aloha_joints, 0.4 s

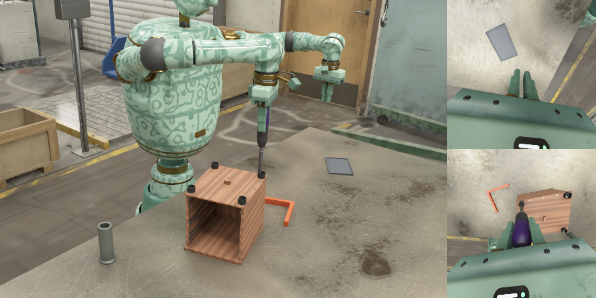R joints 119 30 -103 79 -108 111 -9, 556 -182 347, 2 0 -100, 34 -94 1, 30. L joints 92 75 -78 105 -131 121 -100, 441 415 264, 0 0 -100, -100 0 0, 8. Torso joints 321. Base. Camera 1248 -1213 809, -58 71 -40, 77 64 3
[1.610, 1.301, -1.355, 1.834, -2.281, 2.104, -1.753, 0.08, 2.078, 0.525, -1.800, 1.378, -1.887, 1.929, -0.155, 0.27, 0.321, 0.000, 0.000, 0.000]

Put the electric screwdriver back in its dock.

[1.609, 1.302, -1.355, 1.834, -2.280, 2.102, -1.753, 0.08, 2.104, 0.519, -1.801, 1.356, -1.876, 1.956, -0.183, 0.19, 0.321, 0.000, 0.000, 0.000]
